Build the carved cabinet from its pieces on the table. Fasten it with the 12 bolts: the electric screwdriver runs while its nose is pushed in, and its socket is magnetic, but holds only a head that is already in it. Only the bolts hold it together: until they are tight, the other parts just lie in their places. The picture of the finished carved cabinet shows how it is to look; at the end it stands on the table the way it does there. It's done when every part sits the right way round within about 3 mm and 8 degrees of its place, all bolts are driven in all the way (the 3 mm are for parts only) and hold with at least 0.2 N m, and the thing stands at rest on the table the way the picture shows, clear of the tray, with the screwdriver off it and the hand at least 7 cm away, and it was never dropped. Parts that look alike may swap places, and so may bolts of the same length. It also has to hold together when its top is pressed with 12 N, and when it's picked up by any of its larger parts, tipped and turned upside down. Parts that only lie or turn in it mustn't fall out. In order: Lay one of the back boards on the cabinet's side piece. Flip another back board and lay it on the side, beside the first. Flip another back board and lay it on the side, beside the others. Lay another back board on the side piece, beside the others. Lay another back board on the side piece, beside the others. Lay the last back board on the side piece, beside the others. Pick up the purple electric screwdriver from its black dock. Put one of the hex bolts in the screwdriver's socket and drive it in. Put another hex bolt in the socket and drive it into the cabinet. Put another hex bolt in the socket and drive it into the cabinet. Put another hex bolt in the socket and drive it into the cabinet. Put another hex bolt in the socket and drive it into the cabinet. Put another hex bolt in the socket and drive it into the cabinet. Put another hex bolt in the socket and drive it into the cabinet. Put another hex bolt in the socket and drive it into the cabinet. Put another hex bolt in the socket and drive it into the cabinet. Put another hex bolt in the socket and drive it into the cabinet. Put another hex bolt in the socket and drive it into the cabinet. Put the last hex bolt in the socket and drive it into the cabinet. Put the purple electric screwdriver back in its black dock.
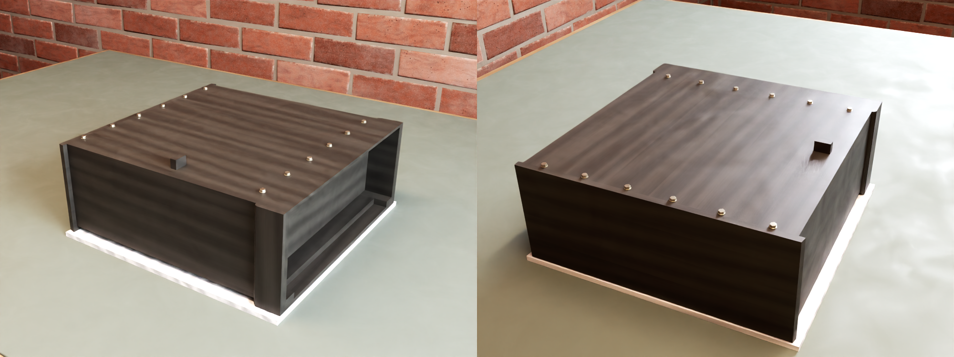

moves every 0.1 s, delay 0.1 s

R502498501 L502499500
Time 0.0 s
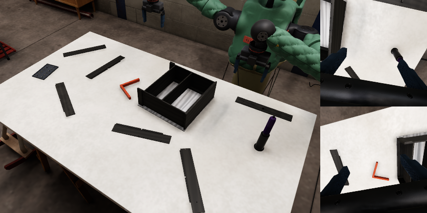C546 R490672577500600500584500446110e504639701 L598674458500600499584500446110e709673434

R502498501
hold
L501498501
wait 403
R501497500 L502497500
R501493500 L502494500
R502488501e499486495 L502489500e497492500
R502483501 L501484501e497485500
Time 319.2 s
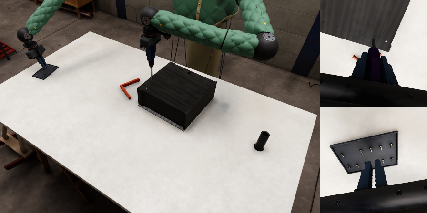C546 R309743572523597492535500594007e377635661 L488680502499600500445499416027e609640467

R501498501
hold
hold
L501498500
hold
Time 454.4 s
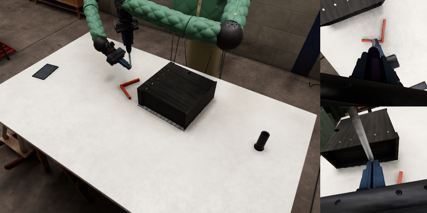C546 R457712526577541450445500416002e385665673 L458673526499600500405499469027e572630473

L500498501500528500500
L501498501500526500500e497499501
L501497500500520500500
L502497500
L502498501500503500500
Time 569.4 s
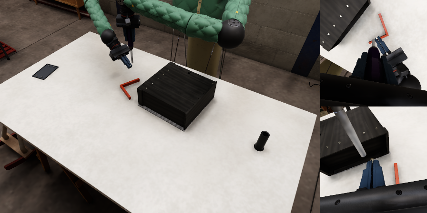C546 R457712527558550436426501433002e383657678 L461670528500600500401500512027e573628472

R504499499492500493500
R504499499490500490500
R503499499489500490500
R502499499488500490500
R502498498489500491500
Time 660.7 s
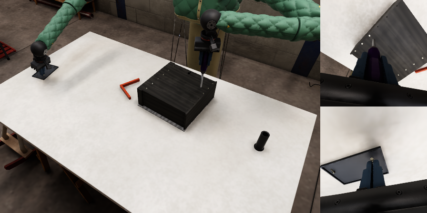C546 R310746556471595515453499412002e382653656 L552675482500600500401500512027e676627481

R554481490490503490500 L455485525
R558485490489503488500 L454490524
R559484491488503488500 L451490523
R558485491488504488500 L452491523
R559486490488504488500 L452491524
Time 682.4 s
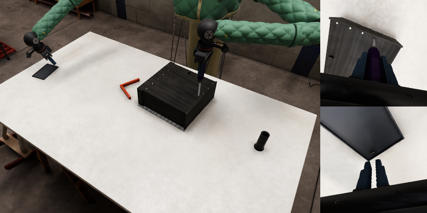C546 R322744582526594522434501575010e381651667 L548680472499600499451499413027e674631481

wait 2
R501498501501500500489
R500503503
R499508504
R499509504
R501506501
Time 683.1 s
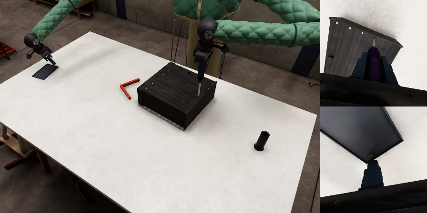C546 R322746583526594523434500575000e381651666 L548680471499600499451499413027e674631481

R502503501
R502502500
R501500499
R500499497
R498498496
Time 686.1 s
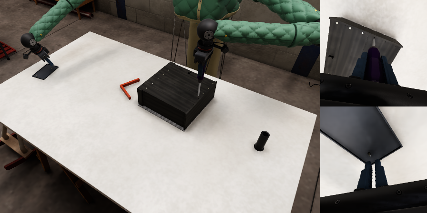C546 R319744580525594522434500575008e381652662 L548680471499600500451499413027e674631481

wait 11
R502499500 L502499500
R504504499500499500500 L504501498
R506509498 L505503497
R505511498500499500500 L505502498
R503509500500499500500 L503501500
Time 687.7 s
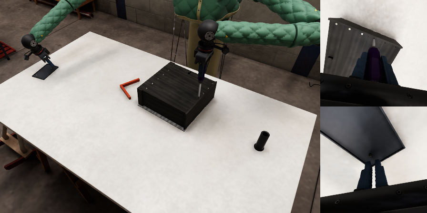C546 R320747579525594522433500574008e382653661 L549681471499600499451499413027e675631481

R502505501 L501499501
R501501502 L500499501
R501499502
R501500502
hold
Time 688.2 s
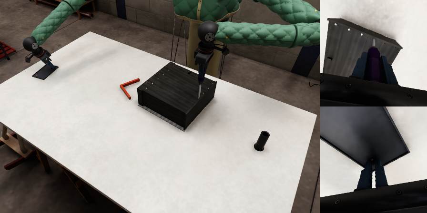C546 R320750579525594522433500574008e382654660 L549682471499600499451499413027e675631481

hold
hold
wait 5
R501499501500500500492 L501499501
L501501500
L501502500
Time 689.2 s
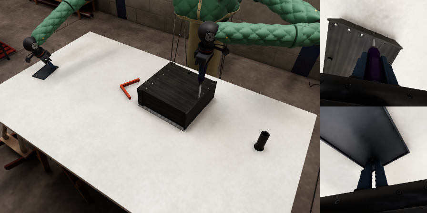C546 R320750579525594523433500574008e382654660 L549682471499600499451499413027e675632481

L501501500
hold
L501499501
hold
hold
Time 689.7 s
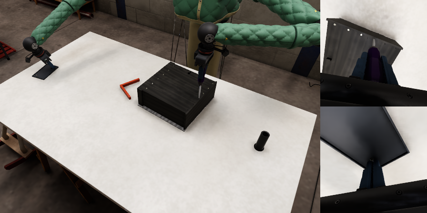C546 R320750579525594523433500574002e382654660 L549683470499600500451499413027e675632481

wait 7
R502499500
R506494499 L501499501
R512487496 L501501501
R521480494497498499500 L501502501
R531477490494495496500 L502503501
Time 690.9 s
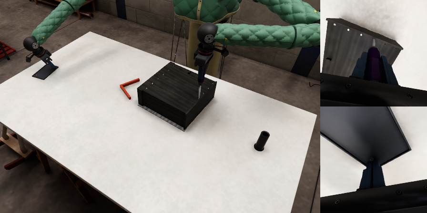C546 R322748579525594523433500574002e382653661 L548683471500600499451499413027e675632481

R540478487491491494500 L502505501
R547480482487487492500 L501506500501500501500
R551482480484486491500 L501506500
R554484478483485491500 L501505500
R555485478482485492500
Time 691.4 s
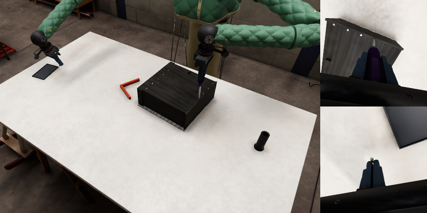C546 R341739571531594511422519560002e381650673 L549684470500600499451499413027e675633481

R555484478482485493500e501501511
R553484479481485494500
R551483479481485494500 L501505500
R553485479480485495500
R555487479480486496500 L501506501
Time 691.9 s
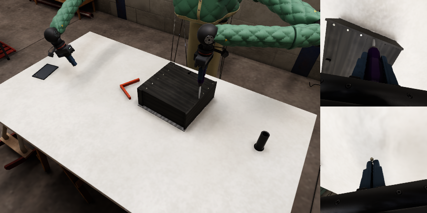C546 R368732560541591491413542528002e382650683 L549684470500600500451499413027e675633481

R555489479480487497500
R555489480480487498500
R555488479479487499500
R554487479479487499500e503509500 L502506500
R552486480479488500500
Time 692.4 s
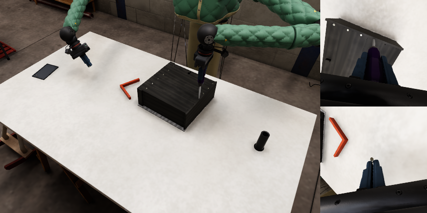C546 R395726550549583472413548490002e384653688 L549684470500600499451499413027e674633481

R553485480478488501500 L502506501
R554486480478488502500
R553486480479489502500
R553486480478490503500
R554486481478491504500
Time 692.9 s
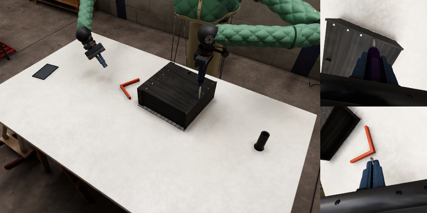C546 R422720539555570454417536456002e385658689 L549684471499600499451499413027e675633481

R551486482478492504500e505519490
R550488482478492505500
R545489483481493505500
R540489485485495504500
R532491489490497503500
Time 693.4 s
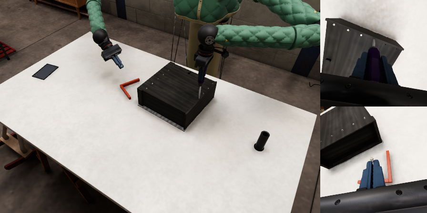C546 R447714530557555439424508436002e388667685 L549685470499600500451500413027e675633481

R526494492
R516496496497499501500 L501505501
R507497499
L501506501
hold
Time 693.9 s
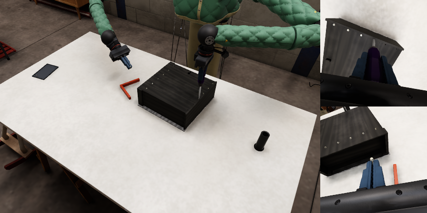C546 R458712526558550436426499433002e389671681 L549685470499600500451500413027e675633481

hold
R500499500
hold
hold
hold
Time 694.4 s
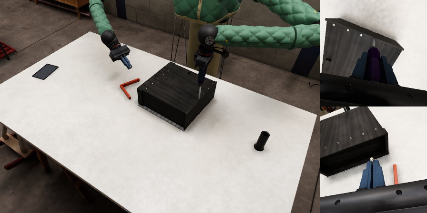C546 R457712526558550436426500433002e389671681 L549685470499600500451500413027e675633481

hold
hold
hold
hold
hold
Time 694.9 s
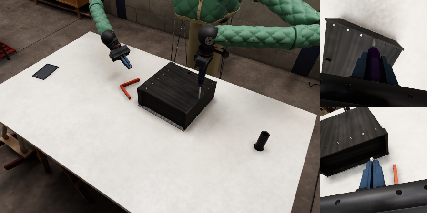C546 R457712526558550436426500433002e389671681 L549685470499600500451500413027e675633481

hold
hold
hold
hold
hold
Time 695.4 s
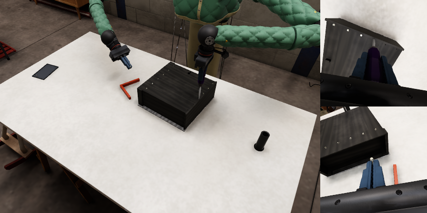C546 R457712526558550436426500433002e389671681 L549685470499600500451500413027e675633481

L501505501
hold
hold
hold
hold
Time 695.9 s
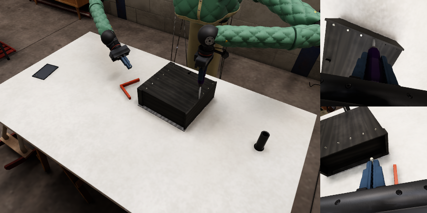C546 R457712526558550436426500433002e389671681 L549685470499600500451499413027e675633481

hold
hold
hold
hold
hold
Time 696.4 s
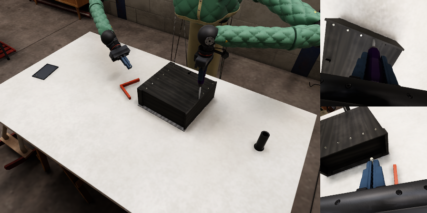C546 R457712526558550436426500433002e389671681 L549686470499600500451500413027e675633481

hold
L501504501
hold
hold
hold
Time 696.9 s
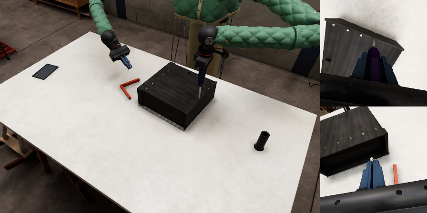C546 R457712526558550436426500433002e389671681 L549686470499600500451500413027e675633482

hold
hold
hold
hold
hold
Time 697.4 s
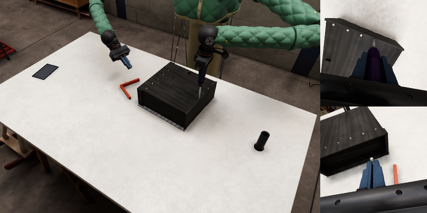C546 R457712526558550436426500433002e389671681 L549686470499600500451499413027e675633482

hold
hold
hold
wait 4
L501499500
L500492500e494496497
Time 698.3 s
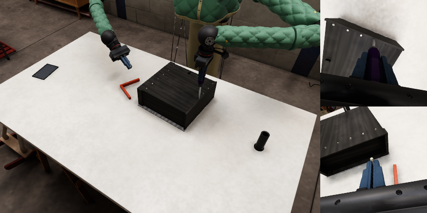C546 R457712526558550436426500433002e389671681 L549686470499600500451499413027e675633482

L496486502
L491481506
L479478514
L467477520
L458480526
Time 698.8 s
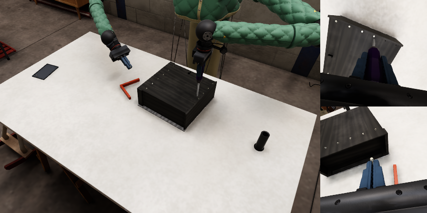C546 R458712526558550436426500433002e389671682 L545679472499600500451500413027e671631479

L454482529e447500480
L452484529
L452485527
L452488527
L452491528e440502489
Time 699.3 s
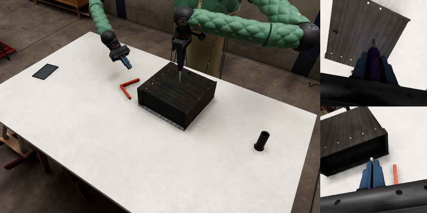C546 R457712526558550436426500433002e389671681 L522671486499600500451500413027e646631471

L452492528
L452491528
L452492528
L451492527e439499499
L451492528
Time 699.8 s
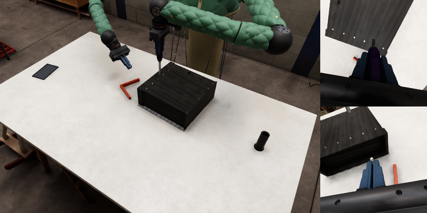C546 R457712526558550436426500433002e389671682 L497668500499600500451500413027e617632467

L453492527
L454495527
L453497527
L457500526e447501511
L461503525
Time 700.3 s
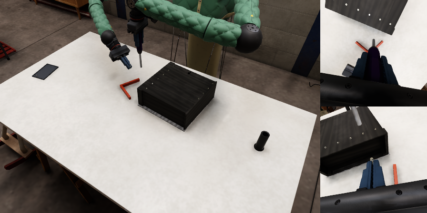C546 R457712526558550436426500433002e389671681 L471666514500600500451500413027e588631469

L470506519
L480508513
L490505507
hold
hold
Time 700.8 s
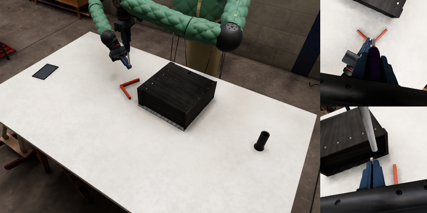C546 R457712526558550436426500433002e389671681 L457669522499600500451500413027e572632474

hold
hold
hold
hold
hold
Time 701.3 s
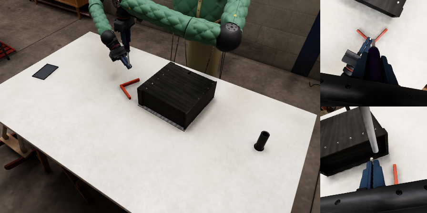C546 R457712526558550436426500433002e389671681 L457669522499600500451500413027e572632474

hold
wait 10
L502499502
L504502506
L505504509
L504503508
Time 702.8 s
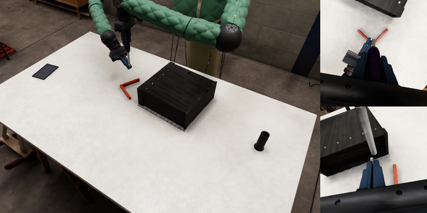C546 R457712526558550436426500433002e389671681 L457671524499600500451500413027e572633474

L502502505
hold
L501500501
L501500500
L501500500
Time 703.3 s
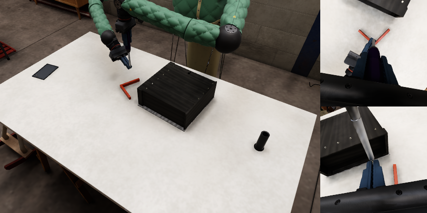C546 R457712526558550436426500433002e389671681 L457672525499600500451500413027e572634474

hold
hold
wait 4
L501498500500502500500
L501498501500510500500
L502498501500519501500
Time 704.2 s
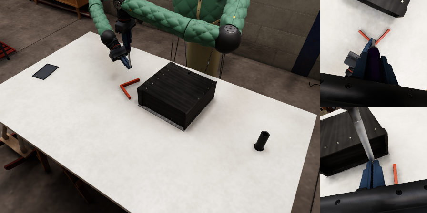C546 R457712526558550436426500433002e389671681 L457673525500600500449500414027e571634474

L502498501500525501500e498497500
L502498501500528501500
L501498501500529500500
L502498501500530501500
L502498501500529501500
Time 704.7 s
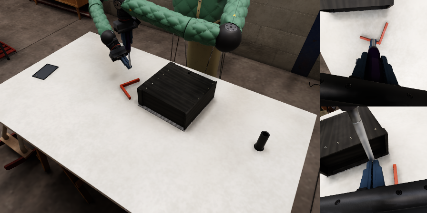C546 R457712526558550436426500433001e389671681 L457673525500600500416500446027e571633474

L502497501500529501500
L501496501500529500500e496495501
L501496501500529500500
L502497501500527500500
L502498501500524500500
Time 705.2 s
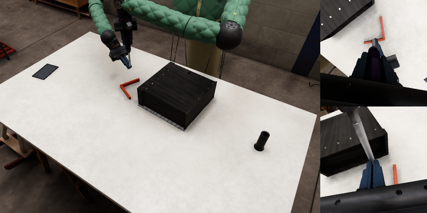C546 R457712526558550436426499433002e389670681 L457673525500600500400500495027e572630473

L502497500500515500500
hold
hold
hold
hold
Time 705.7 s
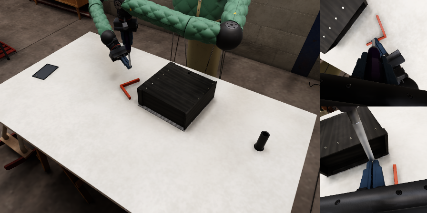C546 R457712526558550436426500433001e389671681 L457673525500600501401500512027e572630473

hold
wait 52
R502499500500500500514
R502499500500500500507
hold
hold
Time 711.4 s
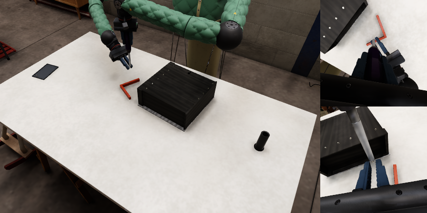C546 R457712526558550436426500433016e389671681 L457673525500600500401500512027e572630473

R501498501
hold
hold
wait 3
L502497501
R497500506 L503491500
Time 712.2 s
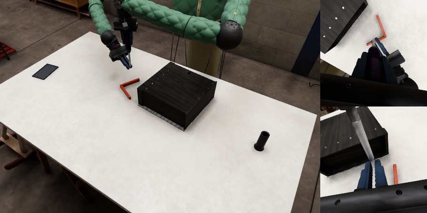C546 R457712526558550436426500433007e389671682 L457673525500600500401500512027e572630473

R490502513 L506484498
R480502517 L518484490
R472501515501501500500 L531489480
R463502511503502499500 L541496469
R456504508506505496500 L546500464e550501489
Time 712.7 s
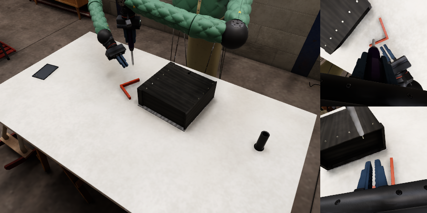C546 R449713532558550436425500433007e389668689 L464668521500600500401500512027e579628471

R455506508511510492500e497490507 L547503464
R460505508516514489500 L545503468
R462503509519517487500 L544500469
R464505508520519486500 L545500468
R465504506520520486500 L546499466
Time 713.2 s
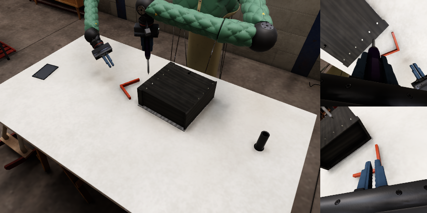C546 R428716536554555436417525451007e387660695 L486670504500600500401499512027e606628467

R467503504519519487500 L546501466
R467503504518520487500 L547502465e549499504
R467503505518520488500 L547503467
R467503506518521488500 L547503468
R468504506517521488500 L546506468
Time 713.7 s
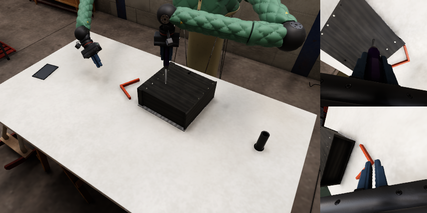C546 R409719538546564439417556495007e385653696 L509671486500600500401499512027e634628468

R465503505516522488500 L546506467
R466504505516522488500 L546506468e541499511
R464504506516523488500 L545506470
R465503506515523488505 L541507473
R463502506515524489500 L532508479
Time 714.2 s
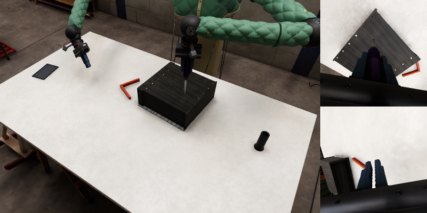C546 R392722541539572442439567542007e384650695 L532676469500600500401500512027e659628474

R465505506515524489500 L521509486
R465505505514524489500e497497487 L511506493
R466504505513525489500
R466503504512525490500
R466504505512525490500 L501498501
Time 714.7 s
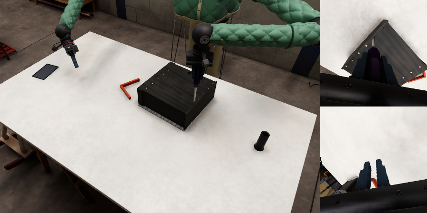C546 R373724544530579446479561577012e383647693 L542679462500600500401500512027e668628477

R464503505512526490500
R465503505512526490503
R466504506511526491500
R466504506511527491500
R466504506510528491495
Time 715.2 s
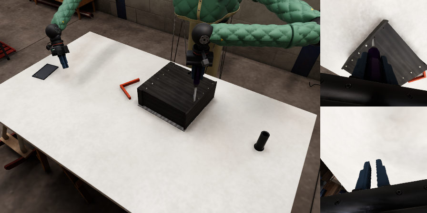C546 R354727546522584451526543586016e382646689 L542679462500600500401500512027e668628477

R466504505510528491500
R466504506509527492500
R465505506509528492500
R465506506508529493500
R465507506507528494500
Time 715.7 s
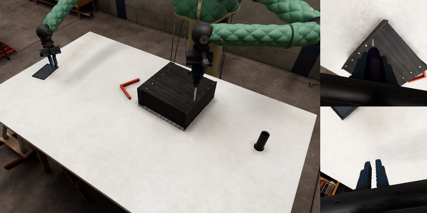C546 R336731549514589457571521567011e381646684 L542679462500600500401500512027e668628477

R464507507507529494500
R465507507506529493500e499503473
R465506507506528494500
R465506506505527495500
R466511506504521496500
